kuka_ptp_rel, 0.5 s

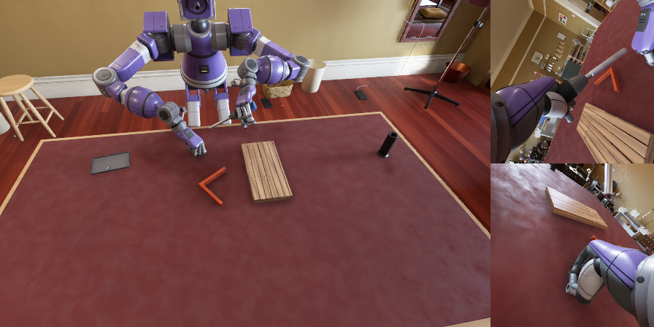R joints 104 46 -92 107 61 -44 20, 517 -68 -6, 0 0 -100, 64 76 0, 0, tips 18 40 105, 19 54 105, 7 45 64, -11 42 57. L joints 93 55 -60 132 26 -75 32, 555 159 175, 50 26 -83, -79 53 -31, 0, tips 19 -68 115, 22 -74 125, 5 -43 121, -13 -61 121. Torso joints 326. Base. Camera 1339 11 789, -67 12 -73, 15 99 2

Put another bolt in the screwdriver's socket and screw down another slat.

R: PTP_REL {A1 0.41, A2 0.40, A3 0.27, A4 0.91, A5 0.18, A6 -0.63, A7 0.32}
R: GRIP(0.6)
R: SET_thumb({thumb_x 0.8, thumb_y 1.6, thumb_z -0.1})
R: SET_middle({middle_x 0.0, middle_y -0.5, middle_z -0.9})
L: PTP_REL {A1 0.01, A2 0.03, A3 0.01, A4 0.10, A5 -0.01, A6 -0.06, A7 0.04}
